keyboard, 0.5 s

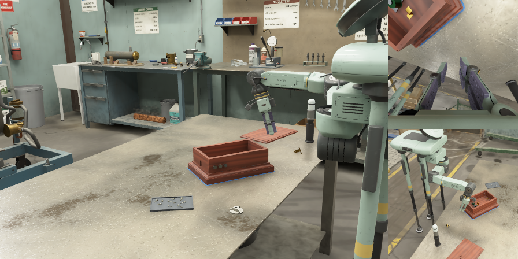R 330 462 1606, 25 95 -18, 21 13 97, 28. Base. Camera 1359, -1 27 96, 100 3 0

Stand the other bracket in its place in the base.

> d84 f46 w55 e15 l9 x3
